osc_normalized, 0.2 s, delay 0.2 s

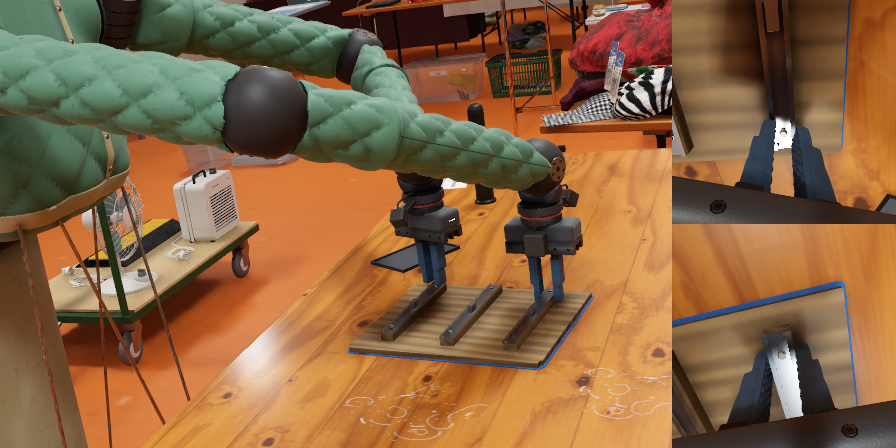R 847 202 24, 0 0 -100, 99 -12 0, 21. L 649 232 41, 0 0 -100, -91 41 0, 16. Camera 1190 -1274 635, -41 87 -29, 91 38 -15

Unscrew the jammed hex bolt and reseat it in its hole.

[0.000, 0.000, 0.000, 0.000, 0.000, 0.000, 1.00, 0.000, 0.000, 0.000, -0.001, -0.002, 0.559, 0.72]
